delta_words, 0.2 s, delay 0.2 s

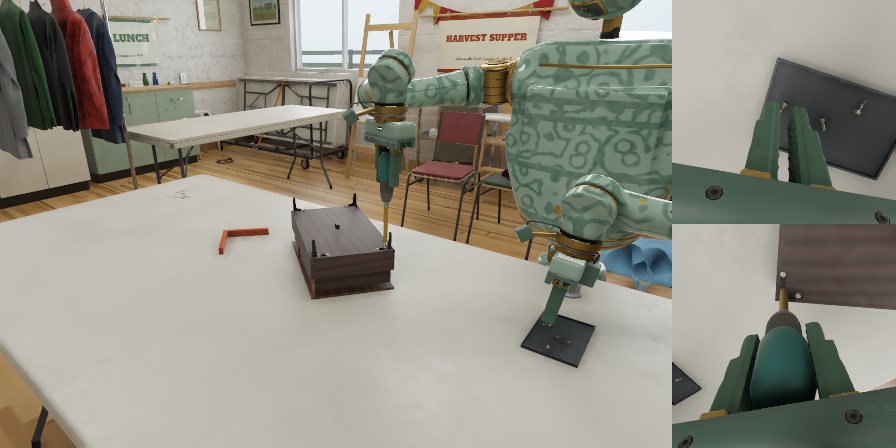R 105 256 910, 0 100 0, -51 0 86, 34. L 374 441 680, -16 99 -1, 56 10 82, 9. Base. Camera 515, 0 36 93, 100 1 0

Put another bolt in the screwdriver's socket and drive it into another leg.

R up 1 close 34 L right 14 down 31 near 14 tipnear 7 cw 18 tipright 3 open 1 B500500500
